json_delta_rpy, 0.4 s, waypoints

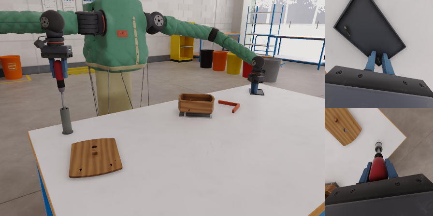R 531 -512 265, 0 0 -100, -64 -77 0, 35. L 604 745 15, 0 1 -100, 96 -26 0, 19. Camera 1578 -705 477, -78 53 -34, 56 83 1

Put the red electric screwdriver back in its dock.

{"right": {"position": {"x": 0.0, "y": 0.2, "z": -59.8}, "rotation": {"roll": 0.1, "pitch": 0.1, "yaw": -0.6}, "grip": 0.01}, "left": {"position": {"x": -0.2, "y": 0.4, "z": -0.7}, "rotation": {"roll": 0.0, "pitch": 0.1, "yaw": 0.0}}}
